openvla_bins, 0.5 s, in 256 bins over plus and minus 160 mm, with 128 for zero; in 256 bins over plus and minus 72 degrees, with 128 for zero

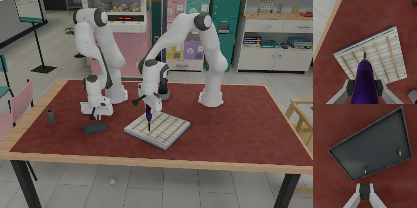R -374 89 1646, 1 86 52, -99 -7 13, 0. L -39 28 1460, -4 87 50, -53 -44 73, 35. Camera 973, 0 -86 -51

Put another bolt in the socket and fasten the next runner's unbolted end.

127 140 138 128 126 127 0 128 128 128 128 128 128 81
